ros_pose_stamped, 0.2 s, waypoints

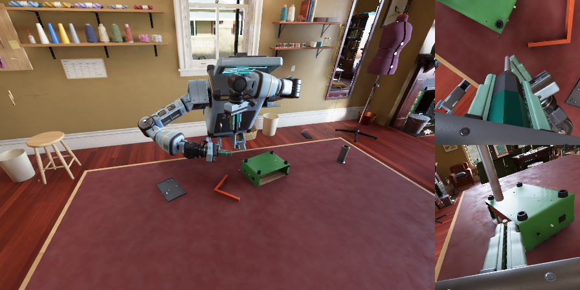R 425 -137 120, 20 97 -12, 98 -21 -5, 2. L 432 -116 281, 0 0 -100, 48 -88 -1, 31. Base. Camera 1260 -399 688, -84 20 -51, 23 97 0
right_pose: {position: {x: 0.4252, y: -0.1372, z: 0.1200}, orientation: {x: -0.592, y: -0.459, z: -0.503, w: 0.430}}
right_gripper: {position: 0.0022}
left_pose: {position: {x: 0.4315, y: -0.1156, z: 0.2811}, orientation: {x: -0.969, y: -0.248, z: 0.002, w: 0.003}}
left_gripper: {position: 0.0312}
base: {forward: 0.0000, left: 0.0000, turn_left: 0.000}

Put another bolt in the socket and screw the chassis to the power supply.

right_pose: {position: {x: 0.4227, y: -0.1296, z: 0.1226}, orientation: {x: -0.571, y: -0.468, z: -0.522, w: 0.426}}
right_gripper: {position: 0.0047}
left_pose: {position: {x: 0.4306, y: -0.1172, z: 0.2823}, orientation: {x: -0.969, y: -0.248, z: 0.002, w: 0.002}}
left_gripper: {position: 0.0152}
base: {forward: 0.0000, left: -0.0002, turn_left: 0.000}
